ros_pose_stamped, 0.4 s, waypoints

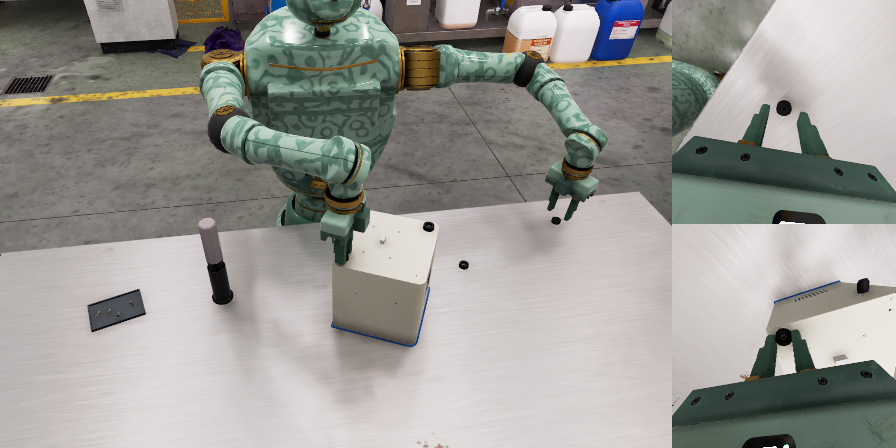R 609 7 968, 0 0 -100, -90 44 0, 22. L 329 603 800, -1 -1 -100, 83 56 -1, 39. Base. Camera 1318 -65 1667, -75 6 -66, 8 100 0
right_pose: {position: {x: 0.6091, y: 0.0070, z: 0.9682}, orientation: {x: 0.528, y: -0.849, z: -0.001, w: 0.001}}
right_gripper: {position: 0.0220}
left_pose: {position: {x: 0.3286, y: 0.6026, z: 0.7995}, orientation: {x: -0.472, y: -0.882, z: 0.004, w: 0.001}}
left_gripper: {position: 0.0394}
base: {forward: 0.0000, left: 0.0000, turn_left: 0.000}

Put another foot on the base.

right_pose: {position: {x: 0.6091, y: 0.0089, z: 0.9672}, orientation: {x: 0.528, y: -0.849, z: -0.001, w: 0.001}}
right_gripper: {position: 0.0162}
left_pose: {position: {x: 0.3280, y: 0.6029, z: 0.7999}, orientation: {x: -0.475, y: -0.880, z: 0.001, w: 0.000}}
base: {forward: 0.0002, left: -0.0007, turn_left: 0.001}
